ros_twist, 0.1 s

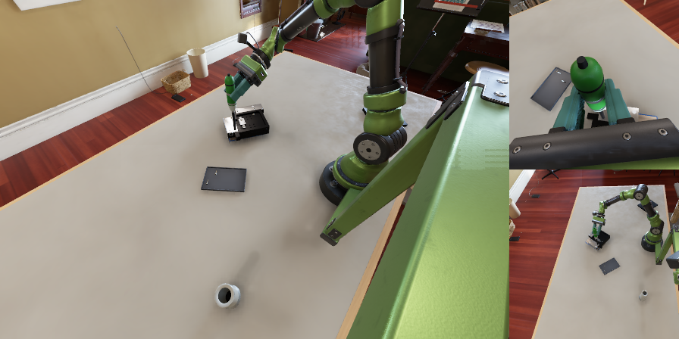R 453 62 198, 23 79 -56, 96 -29 -1, 31. Camera 27 444 537, 38 -45 -81, -76 -65 0

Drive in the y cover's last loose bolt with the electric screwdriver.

twist: {linear: {x: 0.000, y: 0.000, z: 0.000}, angular: {x: 0.00, y: 0.00, z: 0.00}}
gripper: {position: 0.000}
